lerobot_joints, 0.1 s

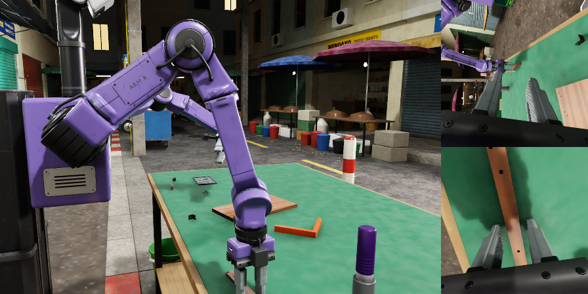R joints 134 10 -10 116 4 -19 74, 416 -335 775, 0 -1 -100, 99 13 0, 38. L joints 113 29 18 60 72 -132 7, 516 227 978, -48 -82 -31, 15 26 -95, 38. Torso joints 706. Base. Camera 147 -970 1203, 30 94 -15, 95 -30 0
{"right_j1.pos": 133.6, "right_j2.pos": 10.1, "right_j3.pos": -9.8, "right_j4.pos": 116.4, "right_j5.pos": 3.8, "right_j6.pos": -18.5, "right_j7.pos": 73.7, "right_grip.pos": 40, "left_j1.pos": 113.4, "left_j2.pos": 29.2, "left_j3.pos": 18.3, "left_j4.pos": 59.8, "left_j5.pos": 72.3, "left_j6.pos": -131.7, "left_j7.pos": 7.2, "left_grip.pos": 40, "t1.pos": 705.8, "forward.pos": 0.0, "left.pos": 0.0, "turn_left.pos": 0.0}

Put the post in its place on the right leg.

{"right_j1.pos": 133.2, "right_j2.pos": 10.1, "right_j3.pos": -9.6, "right_j4.pos": 116.2, "right_j5.pos": 3.8, "right_j6.pos": -18.2, "right_j7.pos": 73.7, "right_grip.pos": 40, "left_j1.pos": 113.4, "left_j2.pos": 29.2, "left_j3.pos": 18.3, "left_j4.pos": 59.8, "left_j5.pos": 72.3, "left_j6.pos": -131.8, "left_j7.pos": 7.2, "left_grip.pos": 40, "t1.pos": 705.8, "forward.pos": 0.0, "left.pos": 0.0, "turn_left.pos": 0.0}
